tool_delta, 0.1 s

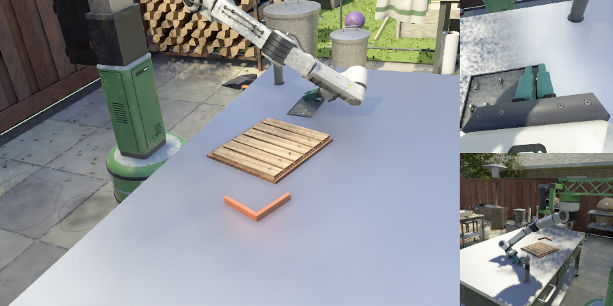R 224 775 1735, -72 45 53, 54 -11 83, 11. Base. Camera 1559, -5 50 87, 99 10 0

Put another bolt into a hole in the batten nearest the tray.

R498500501 B500500500
